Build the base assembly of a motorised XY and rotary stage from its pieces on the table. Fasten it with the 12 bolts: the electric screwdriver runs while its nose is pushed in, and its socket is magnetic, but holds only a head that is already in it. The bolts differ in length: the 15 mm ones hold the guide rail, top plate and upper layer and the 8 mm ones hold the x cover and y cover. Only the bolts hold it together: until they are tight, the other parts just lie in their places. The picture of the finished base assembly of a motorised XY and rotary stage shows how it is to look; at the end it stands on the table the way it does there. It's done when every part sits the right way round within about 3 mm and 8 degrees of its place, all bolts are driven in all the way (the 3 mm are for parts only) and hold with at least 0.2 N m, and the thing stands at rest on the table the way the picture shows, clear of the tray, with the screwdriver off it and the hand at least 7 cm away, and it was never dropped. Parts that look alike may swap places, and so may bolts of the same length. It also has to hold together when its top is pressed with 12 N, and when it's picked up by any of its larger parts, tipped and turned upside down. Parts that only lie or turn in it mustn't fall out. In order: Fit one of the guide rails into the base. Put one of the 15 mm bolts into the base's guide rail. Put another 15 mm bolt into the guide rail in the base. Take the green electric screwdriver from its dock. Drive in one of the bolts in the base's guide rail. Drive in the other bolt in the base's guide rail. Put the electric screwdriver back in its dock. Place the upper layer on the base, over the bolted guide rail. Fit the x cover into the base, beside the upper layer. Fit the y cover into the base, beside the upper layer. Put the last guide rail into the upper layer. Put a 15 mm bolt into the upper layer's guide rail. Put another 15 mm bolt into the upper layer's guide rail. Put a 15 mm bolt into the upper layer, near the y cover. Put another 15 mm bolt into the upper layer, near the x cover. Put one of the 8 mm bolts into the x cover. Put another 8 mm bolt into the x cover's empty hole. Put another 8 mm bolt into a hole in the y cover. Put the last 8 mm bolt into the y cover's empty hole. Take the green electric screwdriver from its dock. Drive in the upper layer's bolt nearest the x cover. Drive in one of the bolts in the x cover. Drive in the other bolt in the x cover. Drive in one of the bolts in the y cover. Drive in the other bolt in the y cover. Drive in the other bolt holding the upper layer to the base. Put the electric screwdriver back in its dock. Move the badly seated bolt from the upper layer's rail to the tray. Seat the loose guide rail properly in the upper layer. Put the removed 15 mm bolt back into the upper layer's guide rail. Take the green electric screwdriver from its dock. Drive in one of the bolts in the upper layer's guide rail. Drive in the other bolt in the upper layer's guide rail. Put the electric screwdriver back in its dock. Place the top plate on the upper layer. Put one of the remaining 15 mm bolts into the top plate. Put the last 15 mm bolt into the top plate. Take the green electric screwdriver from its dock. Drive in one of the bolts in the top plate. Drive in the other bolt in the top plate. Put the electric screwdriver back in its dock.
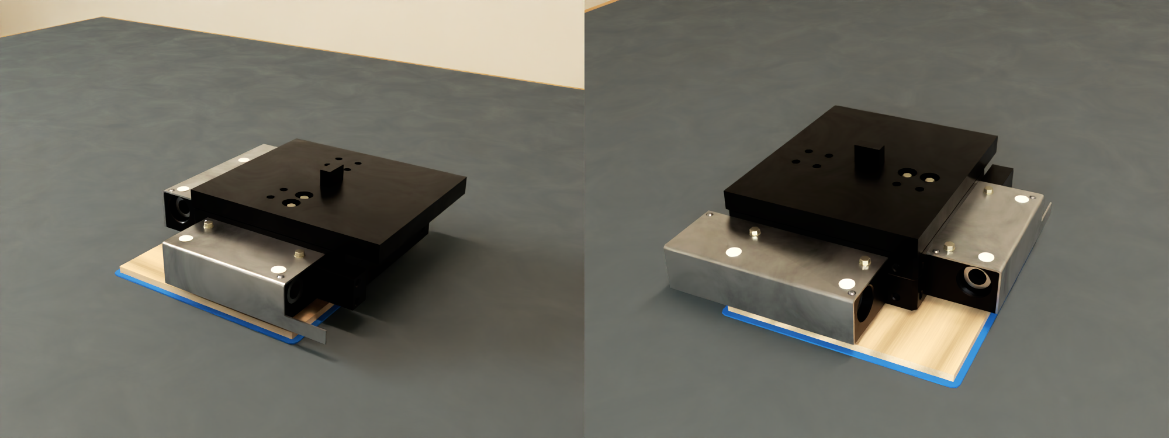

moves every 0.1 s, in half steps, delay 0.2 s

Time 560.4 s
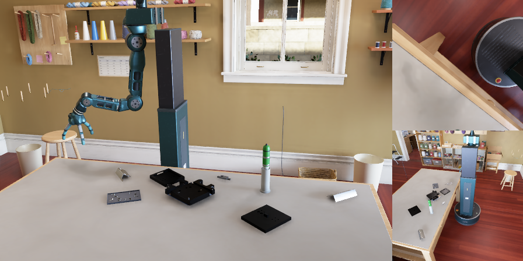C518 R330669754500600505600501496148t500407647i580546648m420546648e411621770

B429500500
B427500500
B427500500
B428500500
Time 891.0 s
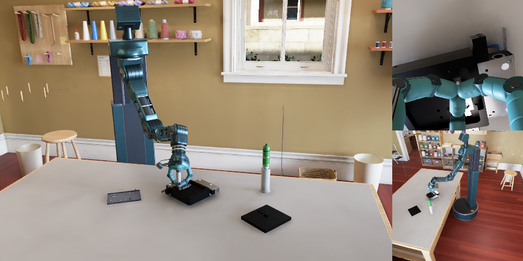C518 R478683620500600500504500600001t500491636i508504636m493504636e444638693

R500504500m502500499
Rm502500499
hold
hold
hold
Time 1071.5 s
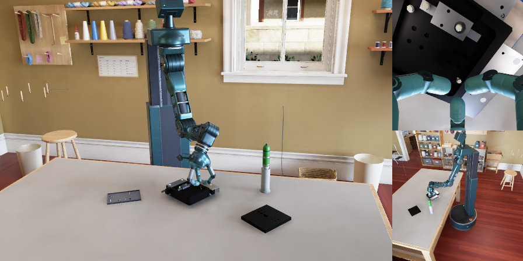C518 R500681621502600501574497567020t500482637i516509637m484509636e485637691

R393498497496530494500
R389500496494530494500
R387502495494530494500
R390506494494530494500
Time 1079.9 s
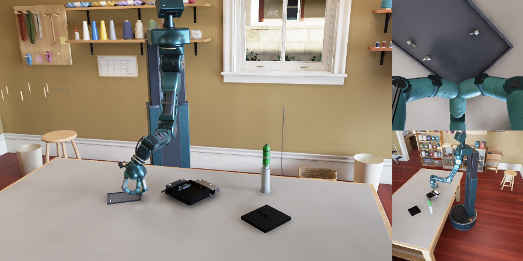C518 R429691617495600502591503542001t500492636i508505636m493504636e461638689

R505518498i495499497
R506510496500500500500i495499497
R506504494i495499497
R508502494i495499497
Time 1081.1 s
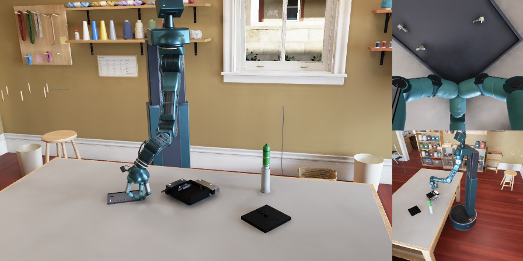C518 R432695616497600502589502546001t500492636i508505636m493504636e462637688

R503500497497500497500i495500497m504498498
Rm503499498
hold
Rm503499497
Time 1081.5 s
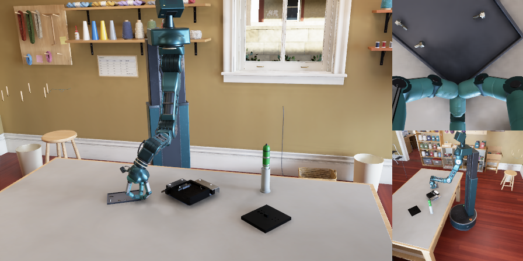C518 R433695615500600500589500546001t500492636i508504636m492504637e462638688

Rm503499497
Rm504499497
Rm504499497
Rm504499497
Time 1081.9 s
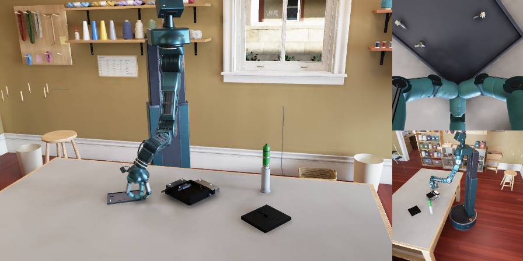C518 R433695615500600500589500546001t500492636i508505636m492504637e462638689

Rm504499497
Rt500502499i497499498m503499498
Rt500501499i497499498m502500498
R502500501t500501500i498499499m502500499
Ri498500499m502500499
Rt500501500i499500499m501500499
Rt500500499i501500500m500500499
Rt500499500m499501500
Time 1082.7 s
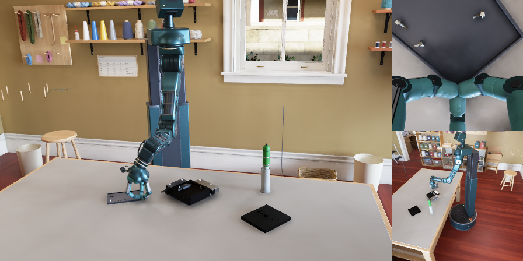C518 R433695615500600500589500546001t500492636i508505636m492504637e462638689

Rt500498500i502501500m498501500
Rt500496500i502501500m497502500
Ri502501500
Rt500498500
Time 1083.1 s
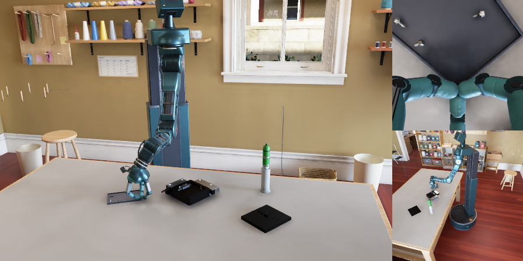C518 R433695615500600500589500546002t500491636i509505636m491505637e462638689

hold
R498502499t500500501
R498504499
hold
hold
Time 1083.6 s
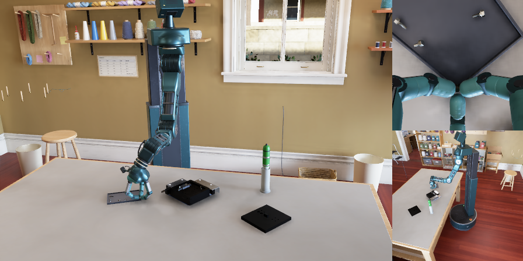C518 R433695615500600500589500546008t500488636i510506636m489506637e462638689

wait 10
Rt500502500i499499501m502499500
Rt500505500i496498501m504497500
Rt500505500i496498500
Rt500505500i495497500m505497500
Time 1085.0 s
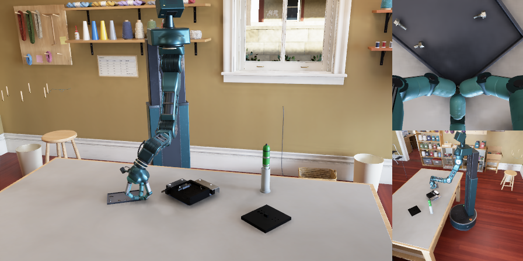C518 R433695615500600500589500546006t500489637i510506637m490506637e462638689

Rt500501499i498499498m502499498
R500502500t500502497i495497496m504498496
Ri495497495m505497495
Ri496498497m504498497
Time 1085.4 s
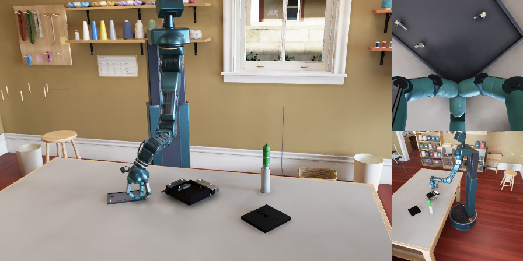C518 R433695615500600500589500546001t500492637i508505637m492505637e461638689

Rm503498498
R500500500
R500496500
R497492501
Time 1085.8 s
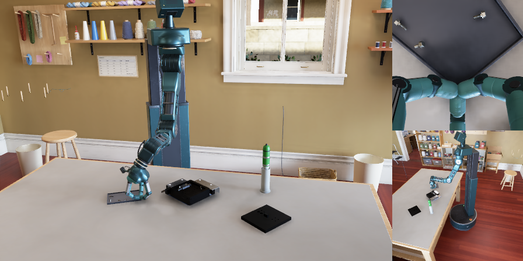C518 R433695615500600500589500546000t500492636i507504636m493504636e462638689

R497488501
R497488501
R497488501
R497492501
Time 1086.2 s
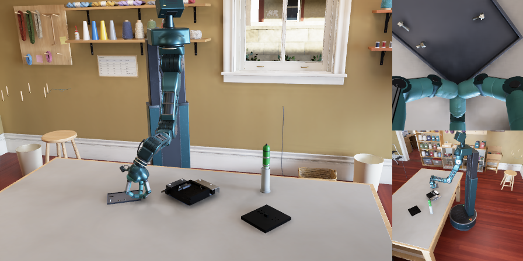C518 R433693616500600500589500546000t500492636i507504636m493504636e461638689

R497496501
hold
hold
hold
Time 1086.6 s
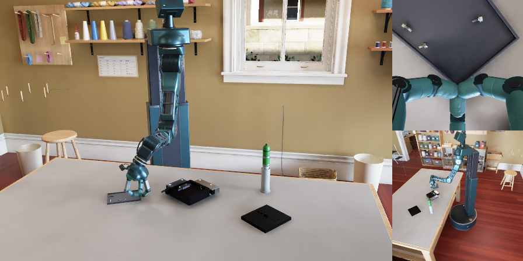C518 R432692616500600500589500546000t500492636i507504636m493504636e461638689

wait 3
R502484501i497498498m502498499
R506466502500498500500i498498498m501499499
R528456510501494498500t500501499i498498498
R555456519501486498500i499498498m500499499
R580462527500482500500i499499499
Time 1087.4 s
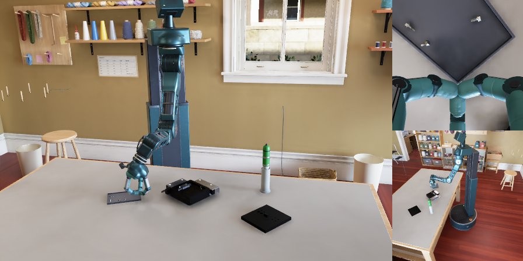C518 R433689616500600500589500546000t500492636i507504636m493504636e461638689

R591468531502478501500i499499499m500499500
R595476532502478501500t500501500i499499499
R595480532501476498500i499499499
R595484532501476498500i499499499m500499500
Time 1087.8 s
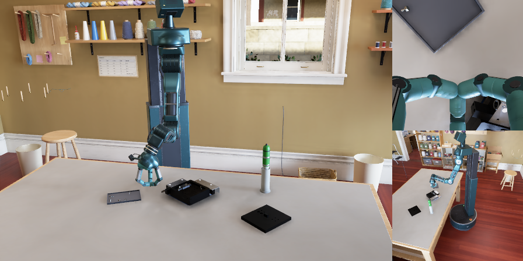C518 R447681621500600500583501556000t500492636i507504636m493504636e466641695

R597486533503476499500i499499499
R597490533503478499500i499499499
R597494533501478498500i499499499m500499500
R597498533501476498500i499499499
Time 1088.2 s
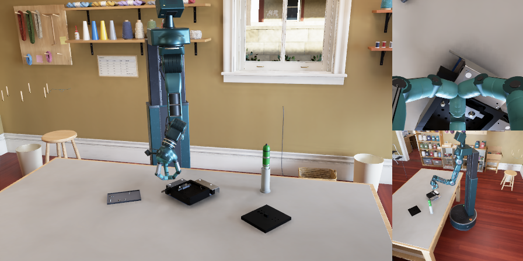C518 R467677628500600500572500569000t500492636i508504636m493504636e472643701

R593500532501476498500i499499499m500499500
R580508527501480498500i499499499m500499500
R562516521501486498500i499499499m500499500
R538526513501492498500i499499499m500499500
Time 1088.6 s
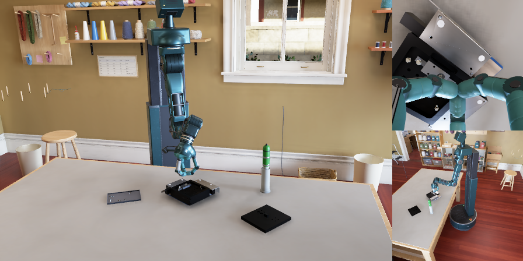C518 R486676634500600500560500580000t500492636i508504636m493504636e476644706

R519532506m500499500
R506524502m500499500
R500510500500500500500m500499500
Rm500499500
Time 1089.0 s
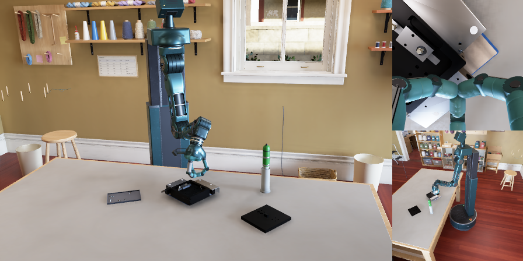C518 R496681637500600500554500584000t500492636i508504636m493504636e477644708

Rm500499500
Rm500499500
Rm500499500
Rm500499500
Rm500499500
Ri500499499m500499500
Ri500499499m500499500
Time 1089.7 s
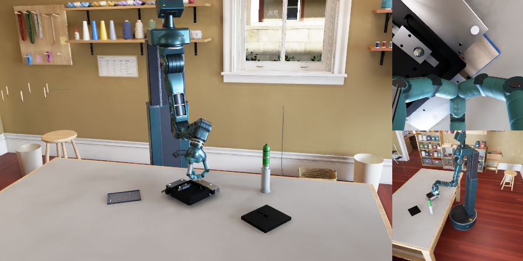C518 R496682637500600500554500584000t500492636i508504636m493504636e477644709

Rt500501499i499499499m499499500
Ri499499499m500499500
Ri499499499m500499500
R502504501i499499499m500499500
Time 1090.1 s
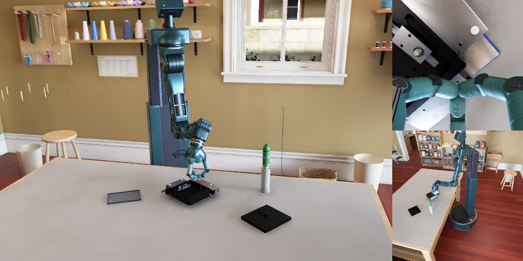C518 R496682637500600500554500584001t500492636i508504636m493504636e477644709

R502506501i499499499m500499500
R500506500i499499499m500499500
R500504500i499499499m500499500
Ri499499499m500499500
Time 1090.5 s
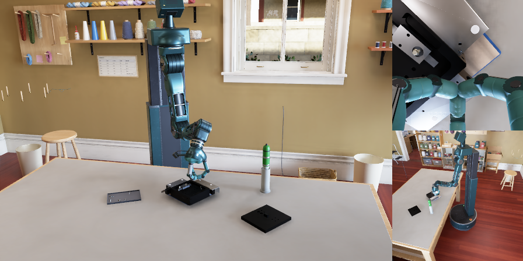C518 R496683638500600500554500584001t500492636i508504636m493504636e477644709

R500502500i499499499m500499500
Rm500499500
Rm500499500
Rm500499500
Rm500499500
R500504500m500499500
Rm500499500
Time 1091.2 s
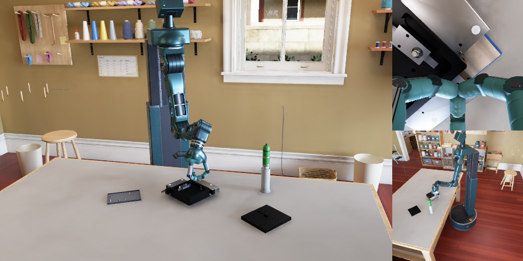C518 R496684637500600500554500584001t500492636i508504636m493504636e477644709

Rm500499500
Rm500499500
Rm500499500
Rm500499500
Rm500499500
R500504500m500499500
R500506500m500499500
R500506500m500499500
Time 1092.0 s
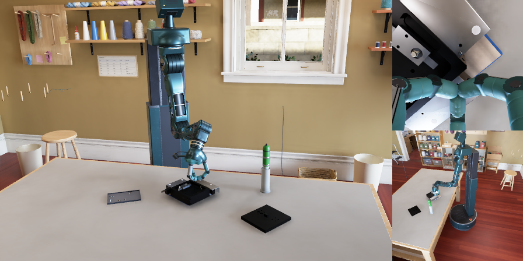C518 R496684637500600500554500584001t500492636i508504636m493504636e477644709

Rm500499500
Rm500499500
Rm500499500
Rm500499500
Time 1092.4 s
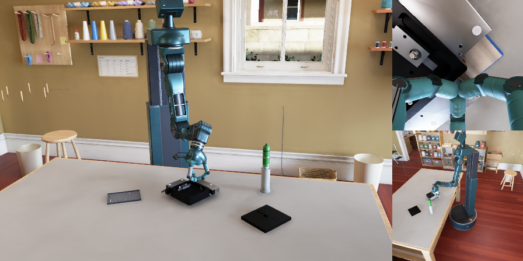C518 R496685637500600500554500584001t500492636i508504636m493504636e477644709

Rm500499500
R500502500m500499500
Rm500499500
R500502500m500499500
Rm500499500
Rm500499500
Rm500499500
Ri499499500m500499500
Rm500499500
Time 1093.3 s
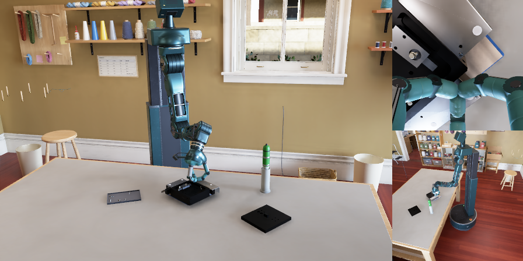C518 R496686637500600500554500584001t500492636i508504636m493504636e477644709

Rm500499500
Ri498499499m501499499
Rt500501500
hold
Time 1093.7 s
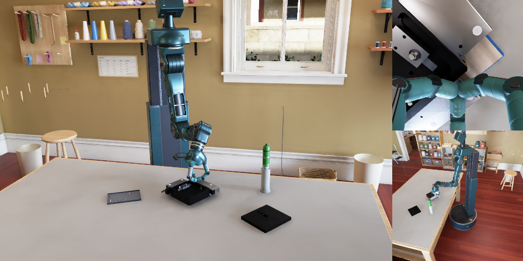C518 R496686637500600500554500584000t500492636i507504636m493504636e477644709

hold
Rt500499500i500500499
Rt500498500i501501500m499501500
Rt500497501i503502501m497501501
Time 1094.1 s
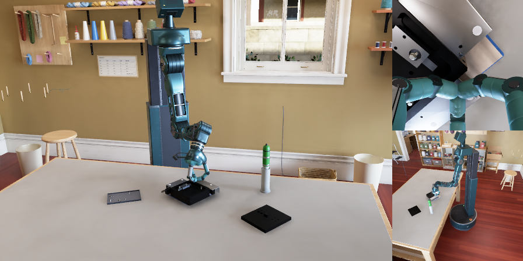C518 R496686637500600500554500584000t500492636i507504636m493504635e477644709

Rt500497501
hold
Rt500499500
hold
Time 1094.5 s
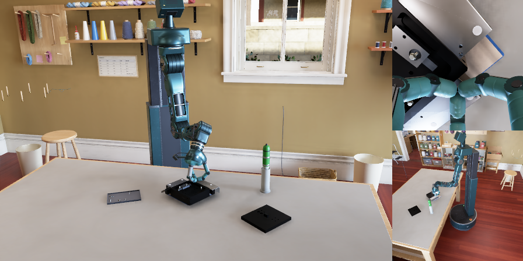C518 R496686637500600500554500584004t500489637i509505637m491505636e477644709

hold
hold
R502500501
hold
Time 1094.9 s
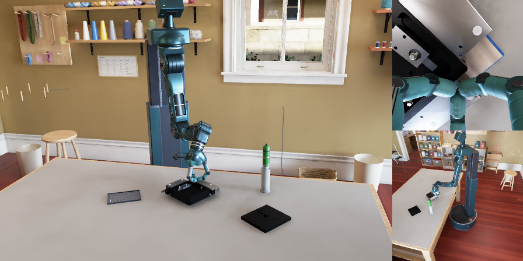C518 R496686637500600500554500584005t500489637i509505637m491505636e477644709

R499500502
hold
R498500499t500499500i501501500m498501500
Rt500498500i502501500
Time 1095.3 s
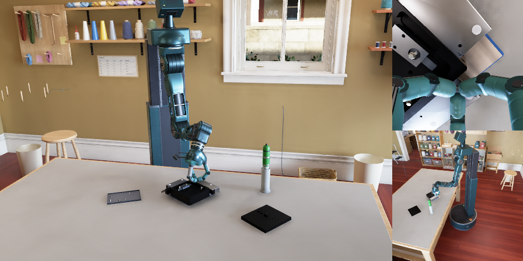C518 R496686638500600500554500584005t500489637i509505637m491505636e477644709

R501500498t500498500m498501500
hold
Rt500499500i501501500
R500498500
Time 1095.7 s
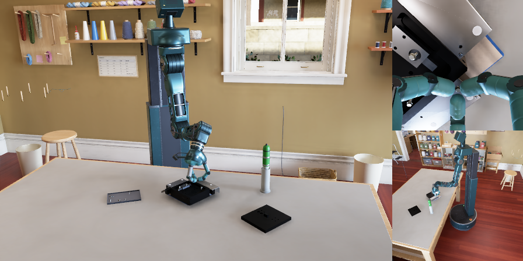C518 R496686637500600500554500584009t500487637i511506637m489507636e477644709

R500494500t500499500i501501500m499501500
R500490500t500498500i502501500m498501500
R500486500
R499486502t500496500i503502500m496502500
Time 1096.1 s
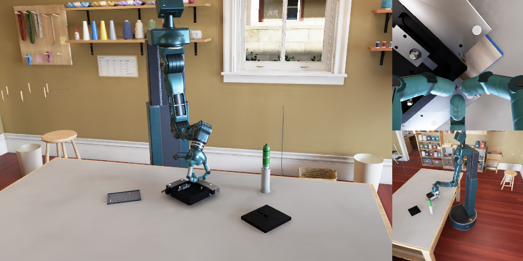C518 R496685637500600500554500584011t500486637i512507637m488507636e477644709

R499488502
R500492500
hold
R500500500
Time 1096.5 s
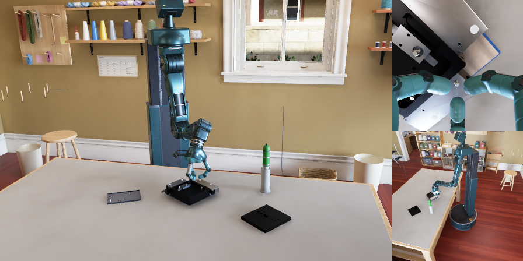C518 R496682638500600500554500584019t500482637i515509637m484509636e477644709

hold
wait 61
R494492498500504500500
R482482496498510499500
R458484488497524497500
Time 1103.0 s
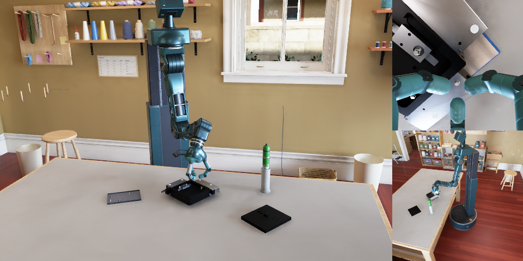C518 R496682638500600500554500584020t500482637i515509637m484509636e477644709

R432496481496538494500
R414506475494550494500
R405510474493556496500
R402510473493558496500
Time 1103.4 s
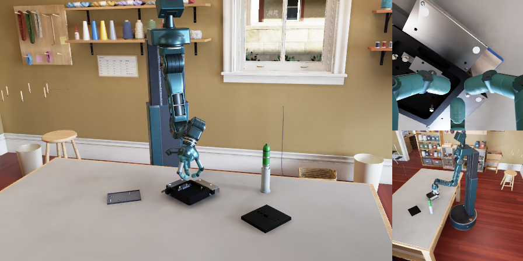C518 R486680635503600497570500572020t500482637i515509637m484509636e476644707

R402510473493558496500
R404508472493556496500
R406510472493556496500
R404510472491558495500
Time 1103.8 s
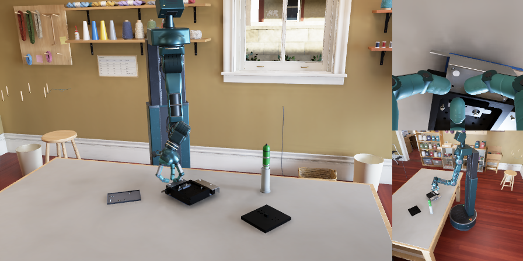C518 R466682629505599491593499538020t500482637i515509637m484509636e472644704

R403510473493558496500
R403508473493558496500
R405510474493556496500
R405510474493556496500
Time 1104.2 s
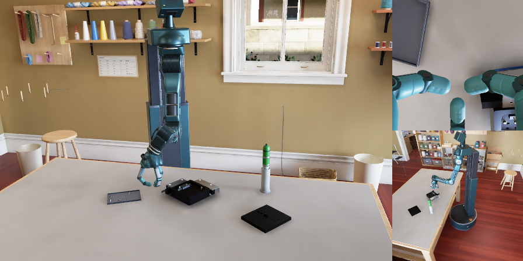C518 R446684623504599484600496498020t500482637i515509637m484509636e467641697

R406510472493556496500
R412512472493554496500
R424516476492546497500
R448522484496532499500
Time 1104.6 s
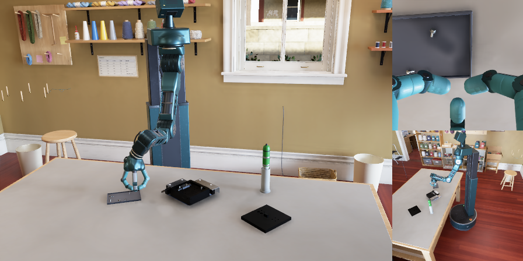C518 R426686617501598478591490459020t500482637i515509637m484509636e460637687

R475528494498516499500
R492522499
hold
R500502500
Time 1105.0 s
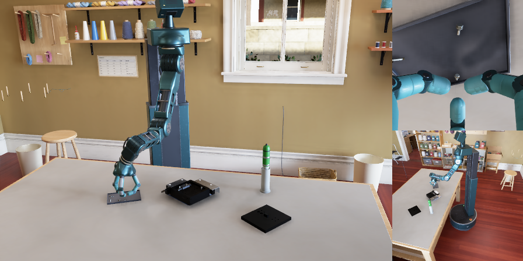C518 R417691614498597476581488443020t500482637i515509637m484509636e454632681

hold
hold
hold
hold
hold
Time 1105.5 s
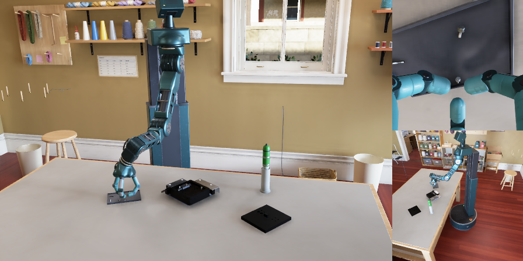C518 R417692614497597476581488443020t500482637i515509637m484509636e454632681

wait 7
R500502500500504500500t500505500i496497500m504498500
R502506501500508500500t500506500
R502510501500510500500m504497500
R502512501500510500500t500502499i497498498m503499499
R500512500500508500500t500503498i495497497m505497497
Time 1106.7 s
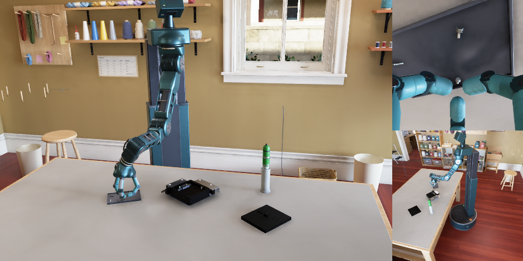C518 R417693615497597476580488441013t500485637i513507637m486508637e454632681

R500512500t500499500i500500499m501500500
R500510500t500499501i501501501
hold
hold
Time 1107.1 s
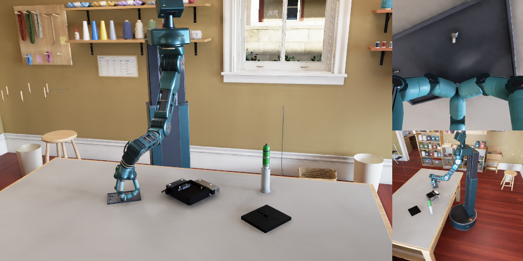C518 R417695615495597476576488436005t500488635i509505635m490506635e454632680

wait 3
R499502502
hold
R500504500
hold
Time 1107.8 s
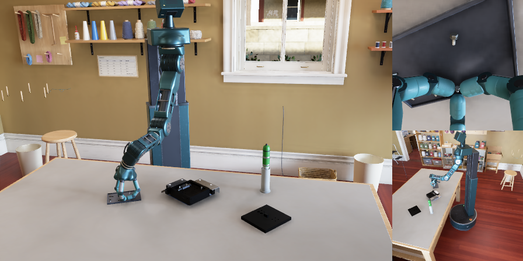C518 R417696615495597476576488437008t500487637i511506636m489506636e454632680

hold
Rt500501500i499500500m501500500
R500502500t500505500i496498500m504498500
R500504500
Rt500505500i496498500m504498500
Rt500499500i501500500m504498500
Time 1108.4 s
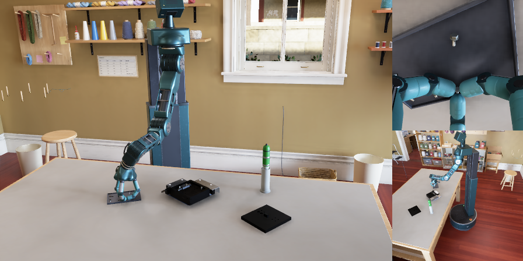C518 R417696615495597476576488437006t500489636i510506636m490506636e454631680

hold
R500504500t500502498i497498498m501499499
Rt500505498i494497497m502499498
Rt500505498
